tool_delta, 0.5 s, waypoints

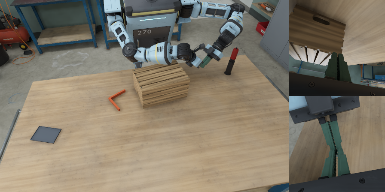R 312 717 926, 62 71 34, 48 0 -88, 6. L 329 729 935, -62 71 -34, 48 0 -88, 2. Base. Camera 931, -3 73 69, 100 4 0

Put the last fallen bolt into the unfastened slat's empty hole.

R500500499500500500494 L500500498500499500514 B500500500
